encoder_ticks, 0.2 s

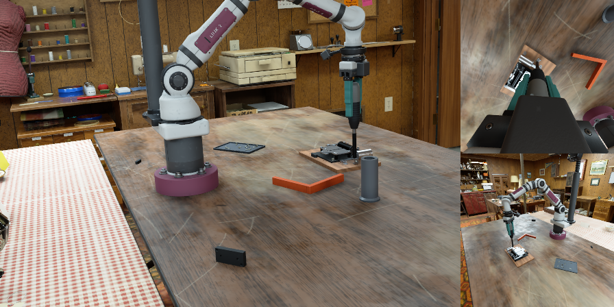R joints 9 39 78 -20 75 31, 466 -75 162, -1 1 -100, -88 -47 0, 33. Camera -315 -1402 450, 29 92 -25, 95 -32 -7
2156,2489,2939,1819,2899,2400,33

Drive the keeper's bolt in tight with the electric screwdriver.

2157,2486,2940,1818,2902,2398,23
